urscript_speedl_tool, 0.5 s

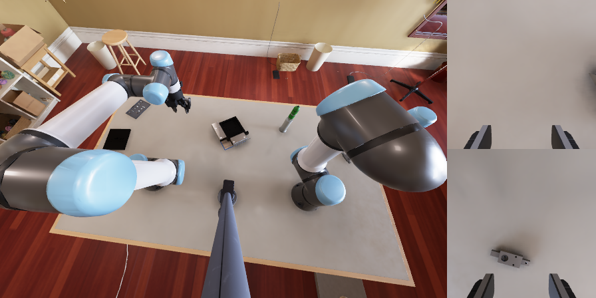R 710 716 332, 0 100 0, -58 0 81, 52. L -231 641 533, 0 100 0, 99 0 -12, 57. Camera 842, 0 91 42, 100 0 0

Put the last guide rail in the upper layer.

speedl(in_tool([-0.040, -0.031, 0.003, 0.00, 0.00, 0.33]), a=5) # right
rq_move(99) # right
speedl(in_tool([0.000, 0.000, 0.000, 0.00, 0.00, 0.00]), a=5) # left
rq_move(84) # left
